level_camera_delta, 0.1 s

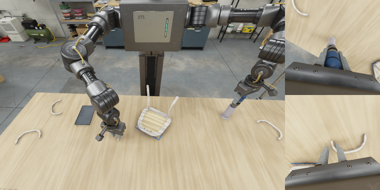R -152 663 312, 1 100 -1, -96 1 29, 25. L 511 550 453, 0 100 -1, -94 -1 -33, 35. Base. Camera 713, -1 74 67, 100 2 0

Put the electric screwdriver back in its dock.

R501501499500500500500 L501511502501500500465 B500500500
